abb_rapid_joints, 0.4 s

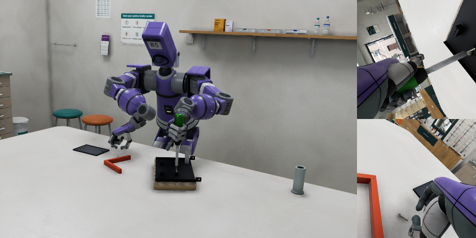R joints 125 1 -107 68 69 -107 139, 590 -38 791, 3 -10 -99, 31 -95 11, 4, tips 18 33 106, 18 61 108, 7 44 74, -10 40 66. L joints 111 42 -72 71 20 -45 -20, 793 350 942, 60 73 -32, -75 65 9, 0, tips 65 -95 79, 21 -31 72, 5 -28 60, -10 -25 55. Torso joints 294. Base. Camera 2004 725 1324, -92 -31 -23, -33 94 4
T_ROB_R: MoveAbsJ [124.6,0.6,-107.5,68.2,68.5,-106.7,138.7], vmax, fine, tool0;
T_ROB_R: g_MoveTo 4.1;
T_ROB_R: Set_thumb [17.6,33.0,106.1];
T_ROB_R: Set_index [18.2,60.6,107.7];
T_ROB_R: Set_middle [6.6,43.8,74.2];
T_ROB_R: Set_ring [-10.0,40.5,66.0];
T_ROB_L: MoveAbsJ [111.4,42.5,-72.4,71.5,20.1,-44.7,-20.0], vmax, fine, tool0;
T_ROB_L: g_MoveTo 0.0;
T_ROB_L: Set_thumb [65.2,-95.4,78.9];
T_ROB_L: Set_index [21.1,-30.6,72.2];
T_ROB_L: Set_middle [4.8,-27.9,60.4];
T_ROB_L: Set_ring [-10.5,-25.1,54.8];
Set_torso [294.3];
Set_base [0.0,0.0,0.0];

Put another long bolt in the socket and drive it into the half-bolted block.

T_ROB_R: MoveAbsJ [124.6,0.6,-107.5,68.1,68.5,-106.7,138.7], vmax, fine, tool0;
T_ROB_R: g_MoveTo 4.0;
T_ROB_R: Set_thumb [17.7,32.9,106.2];
T_ROB_R: Set_index [17.7,60.2,107.9];
T_ROB_R: Set_middle [6.6,43.7,74.2];
T_ROB_R: Set_ring [-10.0,40.5,66.1];
T_ROB_L: MoveAbsJ [111.5,42.3,-72.3,71.2,20.5,-44.7,-20.3], vmax, fine, tool0;
T_ROB_L: Set_thumb [64.7,-95.5,79.8];
T_ROB_L: Set_index [21.7,-31.1,66.1];
T_ROB_L: Set_middle [5.1,-31.6,58.7];
T_ROB_L: Set_ring [-11.4,-28.9,50.5];
